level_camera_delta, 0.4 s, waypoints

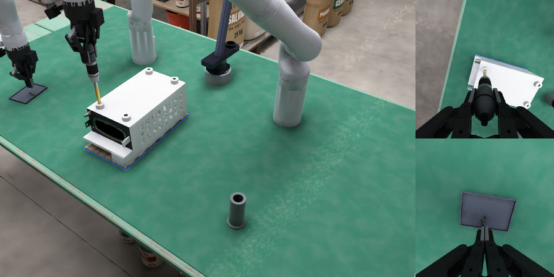R -626 765 1197, 0 100 0, 25 0 97, 0. L -311 513 947, 0 100 0, 29 0 96, 29. Camera 826, 0 65 76, 100 -1 0

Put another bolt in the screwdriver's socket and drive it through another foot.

R500500500 L500499500500500500471
